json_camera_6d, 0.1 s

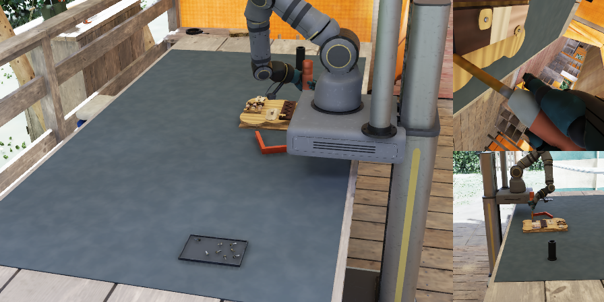R 309 -202 1869, 86 48 -16, 36 -36 86, 0, tips 58 79 65, 17 27 69, 4 21 57. Base. Camera 831, -4 -89 -46
{"arm": {"position": [0.309, -0.202, 1.869], "rotation": [-0.350, 0.802, 0.484, 0.362, -0.361, 0.859], "gripper": 0.000, "thumb": [0.058, 0.079, 0.065], "index": [0.017, 0.027, 0.069], "middle": [0.004, 0.021, 0.057]}, "base": [0.000, 0.000, 0.000]}

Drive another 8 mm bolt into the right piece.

{"arm": {"position": [0.307, -0.204, 1.867], "rotation": [-0.353, 0.800, 0.485, 0.362, -0.361, 0.859], "gripper": 0.000, "thumb": [0.054, 0.080, 0.068], "index": [0.017, 0.026, 0.062], "middle": [0.005, 0.025, 0.051]}, "base": [0.000, 0.000, 0.000]}
